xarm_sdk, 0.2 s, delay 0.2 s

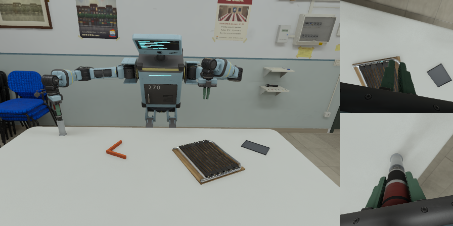R 459 -651 163, -1 0 -100, -72 -69 0, 37. L 437 298 275, 0 0 -100, 0 100 0, 9. Base. Camera 1627 44 654, -92 2 -38, 1 100 2
right.set_servo_cartesian([458.5, -650.8, 162.8, 179.8, 0.4, -46.5])
right.set_gripper_position(285)
left.set_servo_cartesian([437.4, 297.5, 275.4, -179.9, 0.2, -179.8])
left.set_gripper_position(71)
base.move(0.0, 0.0, 0.0)

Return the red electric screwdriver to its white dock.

right.set_servo_cartesian([458.5, -650.8, 162.6, 179.8, 0.4, -46.5])
right.set_gripper_position(479)
left.set_servo_cartesian([437.4, 297.7, 275.3, -179.9, 0.3, -179.8])
left.set_gripper_position(74)
base.move(0.1, 0.1, 0.0)
